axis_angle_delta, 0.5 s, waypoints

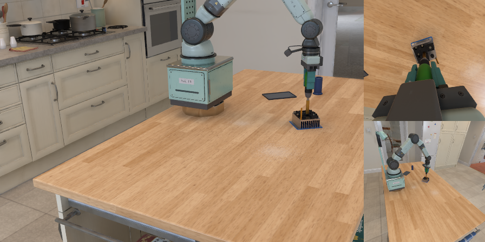R 484 17 172, 0 0 -100, 53 -85 0, 35. Camera 955 -1665 642, -51 79 -34, 85 53 -4

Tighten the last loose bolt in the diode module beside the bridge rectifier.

position: 0.0 -0.1 -0.1; rotation: 0.54 0.84 0.08 0.2; gripper: 2.5
